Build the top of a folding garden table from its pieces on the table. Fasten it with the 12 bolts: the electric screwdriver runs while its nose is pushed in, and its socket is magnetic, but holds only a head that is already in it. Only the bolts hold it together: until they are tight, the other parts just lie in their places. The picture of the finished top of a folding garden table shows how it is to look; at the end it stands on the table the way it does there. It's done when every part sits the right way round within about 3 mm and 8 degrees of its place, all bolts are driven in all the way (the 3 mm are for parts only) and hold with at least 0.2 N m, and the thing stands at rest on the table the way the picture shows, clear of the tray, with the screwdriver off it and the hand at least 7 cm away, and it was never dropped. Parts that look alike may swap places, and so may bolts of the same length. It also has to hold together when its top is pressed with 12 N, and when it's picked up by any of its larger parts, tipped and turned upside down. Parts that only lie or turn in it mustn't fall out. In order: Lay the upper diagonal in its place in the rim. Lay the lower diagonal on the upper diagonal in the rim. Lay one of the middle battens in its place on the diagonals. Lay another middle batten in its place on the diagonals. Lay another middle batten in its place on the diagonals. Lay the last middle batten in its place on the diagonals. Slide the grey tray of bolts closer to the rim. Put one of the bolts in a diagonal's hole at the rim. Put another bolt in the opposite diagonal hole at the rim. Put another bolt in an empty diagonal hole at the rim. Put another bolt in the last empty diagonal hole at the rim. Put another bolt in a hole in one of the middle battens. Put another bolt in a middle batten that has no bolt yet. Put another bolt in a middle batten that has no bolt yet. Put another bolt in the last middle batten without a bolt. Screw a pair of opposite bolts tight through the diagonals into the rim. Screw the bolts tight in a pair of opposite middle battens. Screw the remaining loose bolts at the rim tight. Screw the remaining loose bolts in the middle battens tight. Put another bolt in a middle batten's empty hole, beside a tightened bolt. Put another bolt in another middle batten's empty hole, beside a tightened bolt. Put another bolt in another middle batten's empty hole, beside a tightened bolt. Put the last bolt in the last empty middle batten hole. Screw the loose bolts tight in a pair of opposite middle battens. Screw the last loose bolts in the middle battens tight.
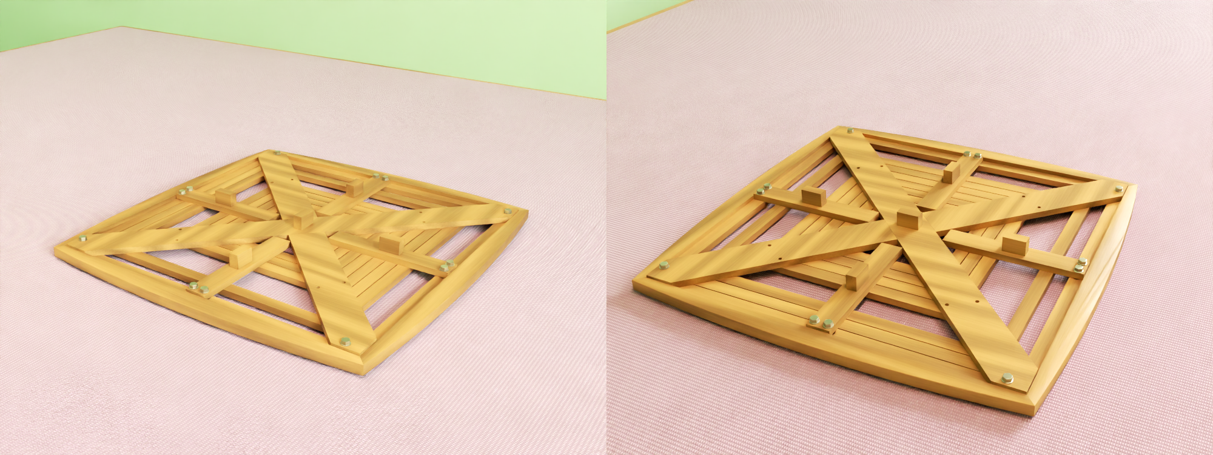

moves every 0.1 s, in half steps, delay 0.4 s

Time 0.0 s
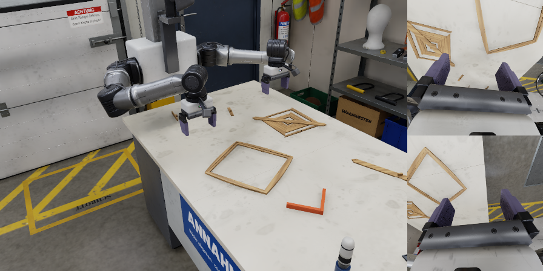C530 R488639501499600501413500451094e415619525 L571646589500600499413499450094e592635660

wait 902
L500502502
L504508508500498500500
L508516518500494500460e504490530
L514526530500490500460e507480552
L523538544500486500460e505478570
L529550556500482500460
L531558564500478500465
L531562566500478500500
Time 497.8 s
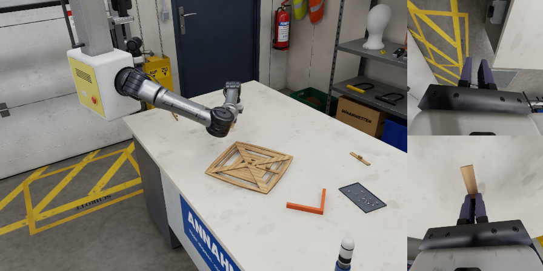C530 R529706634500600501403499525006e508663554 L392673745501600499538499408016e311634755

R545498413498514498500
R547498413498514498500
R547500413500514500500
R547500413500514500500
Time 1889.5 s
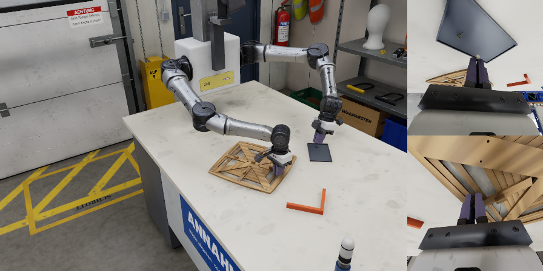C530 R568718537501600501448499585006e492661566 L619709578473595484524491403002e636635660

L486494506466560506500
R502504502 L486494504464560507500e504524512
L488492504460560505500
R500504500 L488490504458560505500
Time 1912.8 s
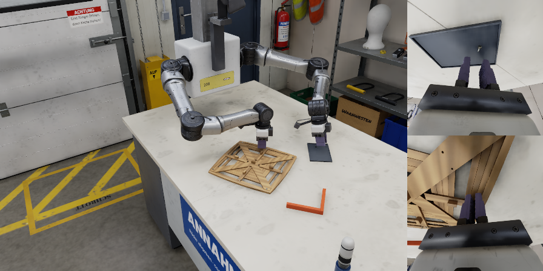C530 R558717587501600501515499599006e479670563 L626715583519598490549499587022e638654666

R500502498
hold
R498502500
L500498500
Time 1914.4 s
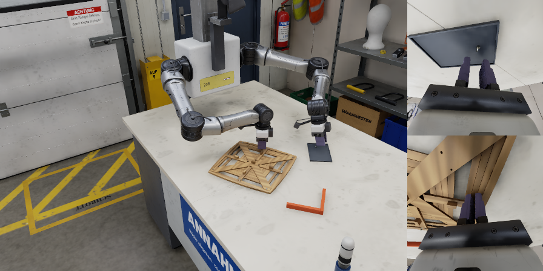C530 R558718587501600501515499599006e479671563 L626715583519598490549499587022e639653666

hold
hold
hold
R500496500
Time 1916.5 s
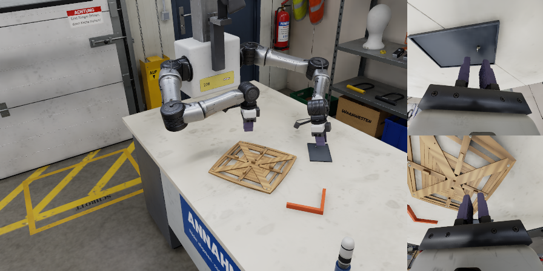C530 R541686577501600500495500600013e462653555 L626715583519598490549499587022e639653666

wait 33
L500504500500500500487
L500510500
L498516500
L498520502
L500520502
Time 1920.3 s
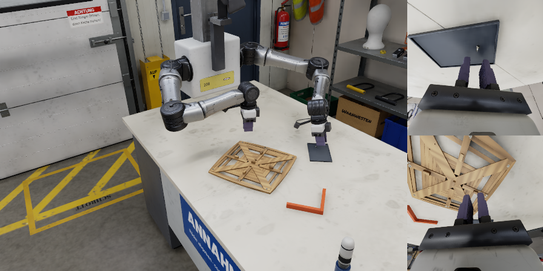C530 R541686577500600500495500600013e462653555 L626715583519598490549499587022e639653666

L502516500
L500512500
L500508500
L500504500
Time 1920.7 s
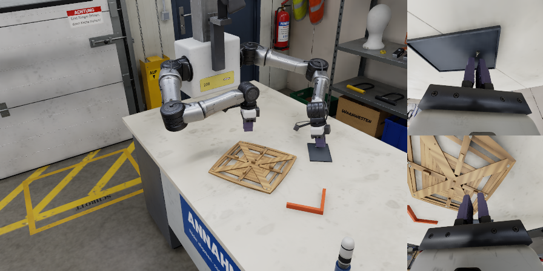C530 R541686577500600500495500600013e462653555 L626718584519598490549499587007e638655666

L500502500
L500502500500500500493
hold
hold
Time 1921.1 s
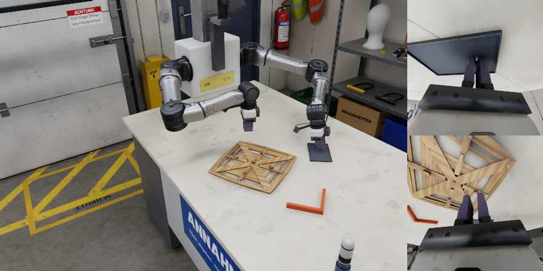C530 R541686577500600500495500600013e462653555 L626721584519598490549499587007e638656666

hold
hold
hold
hold
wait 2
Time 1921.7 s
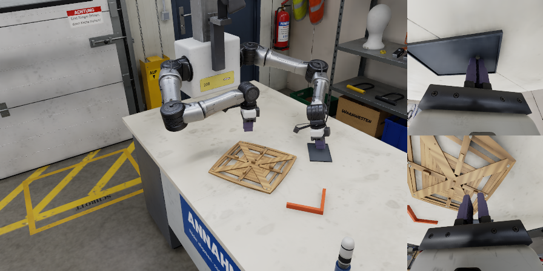C530 R541686577500600500495500600013e462653556 L626721583519598490549499587002e638657666

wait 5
L500498500
L500490500
L500484500
L500482500
L500488500
L500494500
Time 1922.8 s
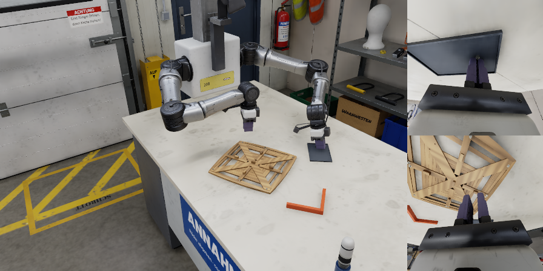C530 R541686577500600500495500600013e462653555 L626721584519598491549499587002e638656666

hold
hold
hold
hold
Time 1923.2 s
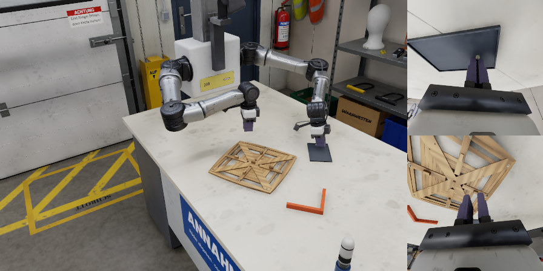C530 R541686577500600500495500600013e462653555 L626718584519598490549499587002e638655666

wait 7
L500496500
L500486500500500502500
R504500500 L498474498498498506500
R514500500 L490464498496492516500
R532500502 L482462498494486530500
R558500505 L474472498493480546500
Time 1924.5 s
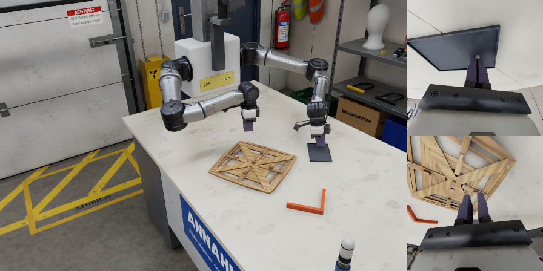C530 R541686577500600501495500600013e462653555 L626717584519598491549499587002e638655666

R578500505 L468482498493474556500
R584500505 L466484496495472562500
R580502505 L464484495497472562500e502522516
R572504505 L464484497501474562500
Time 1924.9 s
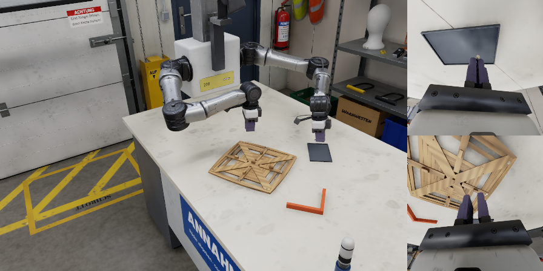C530 R544686577500600501495499600013e466653556 L623710583507599489544507590002e640653668

R562504505 L464484497505478562500
R552506503 L464484497509480564500
R546508503 L464482497513480564500
R542508503 L464480497517484564500
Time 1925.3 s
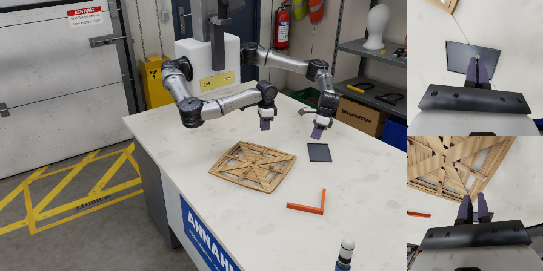C530 R562686578500600501495499600013e482652560 L616706582466593483517524596002e640658673

R544506503 L464480497517486562500
R544506501 L464484497515490550500e488528494
R544506503 L464488495510494534500
R542506503 L460494493506498518500
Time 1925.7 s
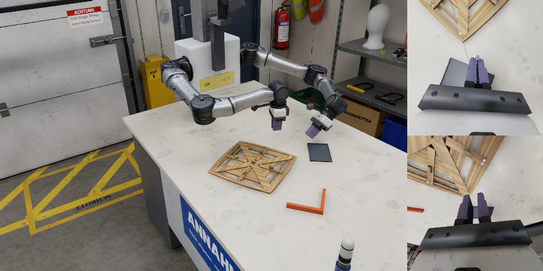C530 R574688579500600501495499600013e493652564 L608701582430569480490518598002e639666674

R534506502 L462498493
R524508502 L472498494500500502500
R516508502 L484500496
R510506500 L492500498
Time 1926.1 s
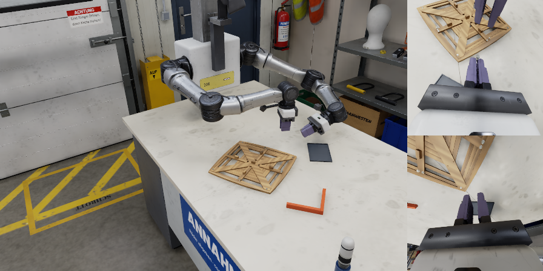C530 R583689580500600501495499600013e502651569 L601697581411541480478501598002e636672672

R506504500
hold
hold
hold
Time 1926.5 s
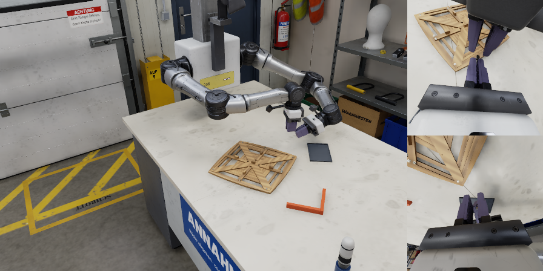C530 R590691580500600501495499600013e508651573 L594697579410538480478499598002e635674671

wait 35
R500500500500500500487
hold
hold
hold
hold
hold
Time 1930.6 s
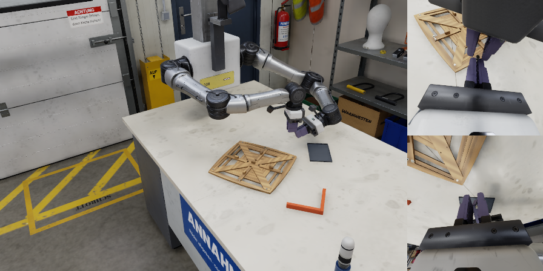C530 R590691580500600500495500600013e508651573 L594697579410538480478499598002e635674671

hold
hold
L500500500500500500514
L500500500500500500510
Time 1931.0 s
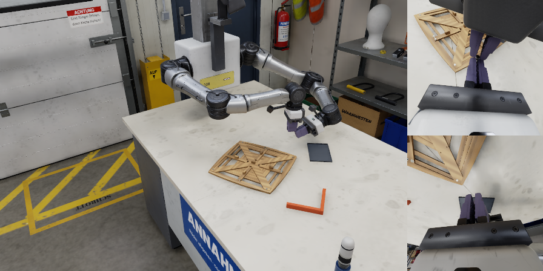C530 R590691580500600501495499600005e508651573 L594697579410538480478499598002e635674671

hold
hold
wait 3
R498496500 L504502502
R492492500 L508506502
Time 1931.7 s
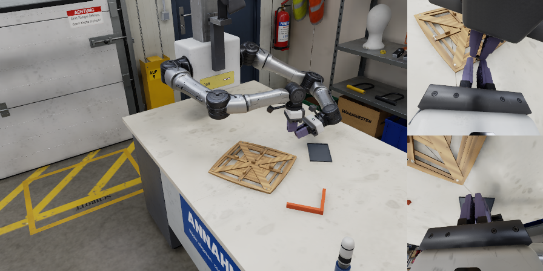C530 R590691580500600500495500600005e508651573 L594697579410538480478499598012e635674671

R480488500500498500500 L520508504
R468488498500496500500 L532508508
R446498495500492500500 L552506511
R428510493502488500500 L566502515500500498500e508484506
R416518491502484500500 L570496517502500490500
R412522489500482500500 L566492517506500480500
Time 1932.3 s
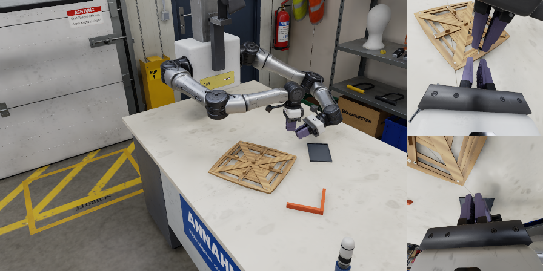C530 R588690580501600500494500600005e506651571 L596698580410538480478499598012e635674672

R408524491500482502500 L558488515509500464500
R408522491502484502500 L554488515513500448500
R408522491502482502500 L554486513515502438500e520432504
R408522491500482500500 L554484513517500436500
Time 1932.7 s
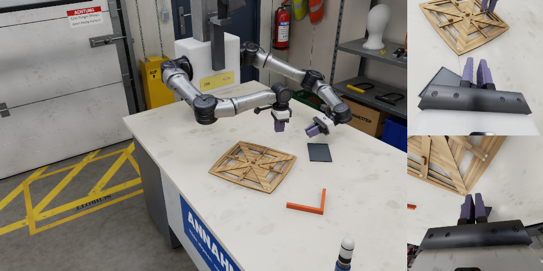C530 R573691579501600501486500599005e492653564 L610699583411541480478499598012e637671673

R408522491500484500500 L552482513515500436500
R408522491500482502500 L550482511515500440500
R408522491502482502500 L538486509511500456500
R408522489502484500500 L522490506508500472500
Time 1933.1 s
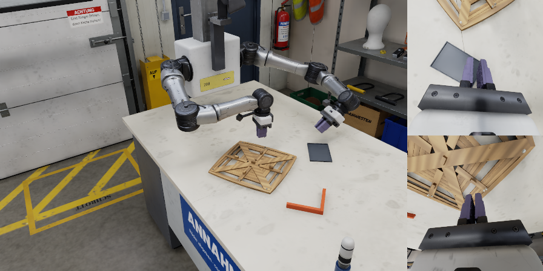C530 R553696577501600501473499596005e473656558 L622696586432572485478499598012e641660675

R410524491500484500500 L510496504504500486500
R416526493500484502500
R436530493500488502500
R460536495500492500500
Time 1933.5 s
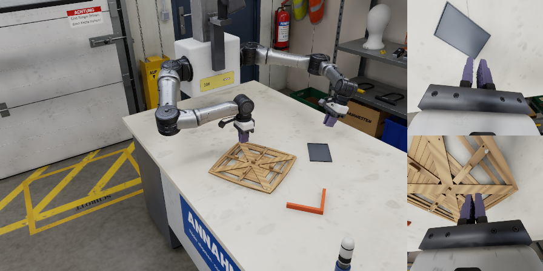C530 R533700576501600501460499592005e453659556 L633693588468594493477499597012e642649674

R482536498
R494534500
R500526500
R500514500
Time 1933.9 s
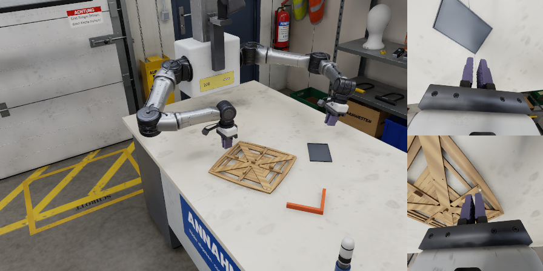C530 R515706574500600501450499587005e434660558 L634692589474596495477499597012e643648674

hold
hold
R500500500
hold
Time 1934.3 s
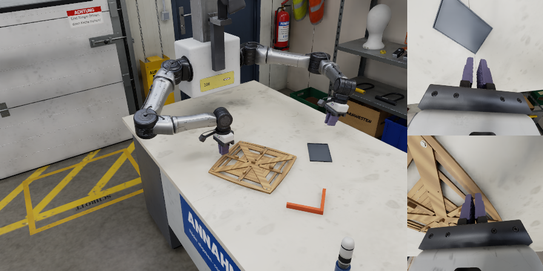C530 R513714574501600501449499586005e431663560 L634692589474596495477499597012e643648674

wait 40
R500502500
R500506498
R500506498
R500504500
R500504500
hold
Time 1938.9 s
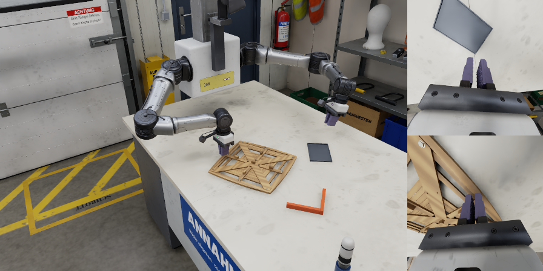C530 R512714574501600501449499586005e431663560 L634692589474596495477499597012e643648674

R498502500
R498502500
R498504500
R500504500
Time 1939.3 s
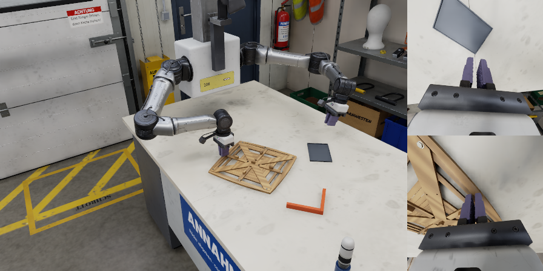C530 R512716574501600501449499586005e431664560 L634692589474596495477499597012e643648674

hold
R500502500
hold
hold
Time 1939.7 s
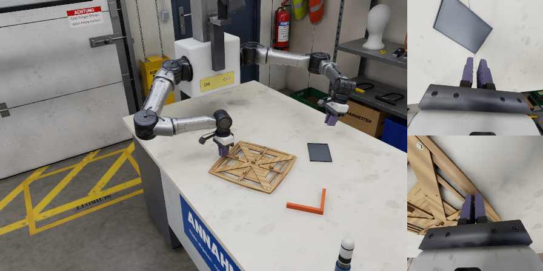C530 R512716574501600501449499586005e431664560 L634692589474596495477499597012e643648674

hold
hold
hold
hold
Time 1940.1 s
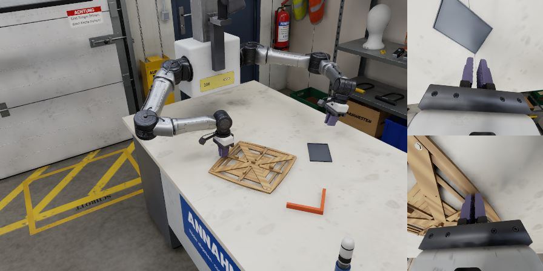C530 R512716574501600501449499586005e431664560 L634692589474596495477499597012e643648674

hold
hold
hold
hold
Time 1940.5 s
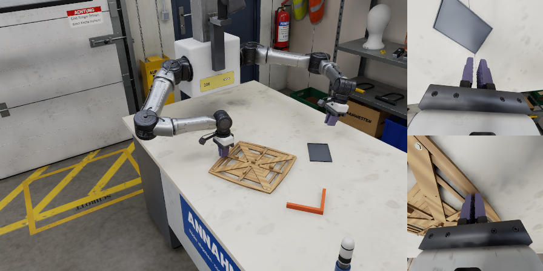C530 R512716574501600501449499586005e431664560 L634692589474596495477499597012e643648674

hold
hold
hold
hold
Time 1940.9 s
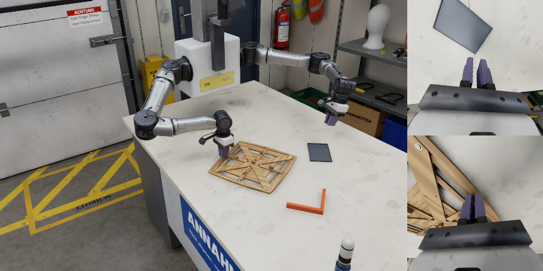C530 R512716574501600501449499586005e431664560 L634692589474596495477499597012e643648674

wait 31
R500502500
R500504502
R502506502
R502508502
R502506500 L500500500
hold
